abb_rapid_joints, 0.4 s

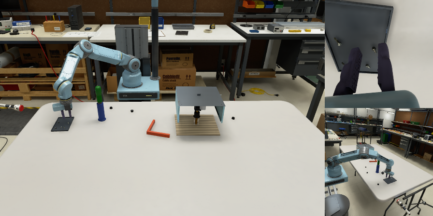R joints 53 60 42 73 -61 73 -48, 592 -337 42, 0 0 -100, -36 93 0, 25. Torso joints 431. Base. Camera 1882 163 811, -87 4 -49, 4 100 1
MoveAbsJ [53.3,59.8,41.8,73.3,-60.8,73.3,-48.1], vmax, fine, tool0;
g_MoveTo 25.4;
Set_torso [430.7];
Set_base [0.0,0.0,0.0];

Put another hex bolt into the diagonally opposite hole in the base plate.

MoveAbsJ [51.8,60.8,41.3,70.5,-60.8,74.5,-49.1], vmax, fine, tool0;
Set_base [0.1,0.0,0.0];
